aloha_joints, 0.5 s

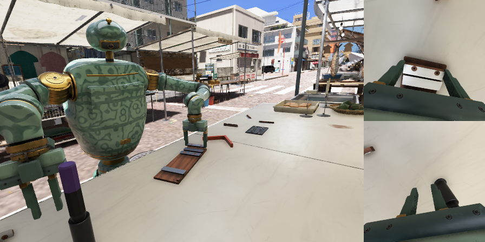R joints 60 72 -45 108 106 -105 83, 505 -410 102, 21 0 -98, 33 94 7, 30. L joints 82 51 -85 119 105 -104 26, 441 210 30, 1 0 -100, 96 26 1, 86. Torso joints 224. Base. Camera 968 -470 374, -65 72 -25, 75 66 -5
[1.429, 0.894, -1.478, 2.085, 1.834, -1.815, 0.459, 0.79, 1.054, 1.256, -0.792, 1.890, 1.855, -1.825, 1.453, 0.27, 0.224, 0.000, 0.000, 0.000]

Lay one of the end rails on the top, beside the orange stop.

[1.402, 0.887, -1.482, 2.070, 1.796, -1.794, 0.444, 0.69, 1.054, 1.255, -0.792, 1.888, 1.855, -1.825, 1.452, 0.27, 0.224, 0.000, 0.000, 0.000]
